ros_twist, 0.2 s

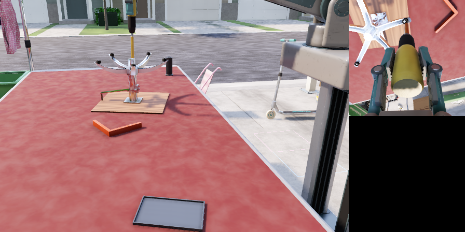R 693 -254 404, 1 -2 -100, 37 93 -1, 34. Base. Camera 782 954 456, -19 -91 -36, -98 20 0

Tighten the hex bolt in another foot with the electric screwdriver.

twist: {linear: {x: 0.019, y: 0.012, z: -0.045}, angular: {x: 0.00, y: 0.00, z: 0.00}}
gripper: {position: 0.020}
cmd_vel: {linear: {x: 0.000, y: 0.000}, angular: {z: 0.00}}
